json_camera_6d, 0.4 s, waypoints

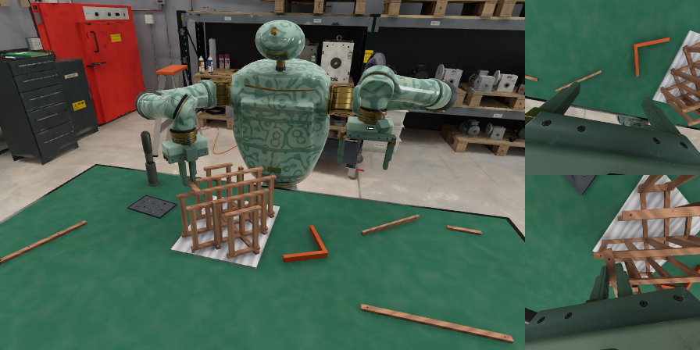R -208 15 854, -2 88 47, 82 -25 51, 13. L 277 -35 838, -1 88 47, -97 -12 19, 110. Base. Camera 628, 2 -88 -47
{"right": {"position": [-0.208, 0.015, 0.854], "rotation": [-0.573, -0.393, 0.720, 0.820, -0.255, 0.513], "gripper": 0.013}, "left": {"position": [0.277, -0.035, 0.838], "rotation": [-0.226, 0.451, -0.863, -0.974, -0.118, 0.193], "gripper": 0.110}, "base": [0.000, 0.000, 0.000]}

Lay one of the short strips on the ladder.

{"right": {"position": [-0.203, 0.032, 0.857], "rotation": [-0.572, -0.393, 0.720, 0.820, -0.256, 0.512], "gripper": 0.000}, "left": {"position": [0.277, -0.035, 0.838], "rotation": [-0.226, 0.451, -0.863, -0.974, -0.119, 0.193], "gripper": 0.110}, "base": [0.000, 0.000, 0.000]}
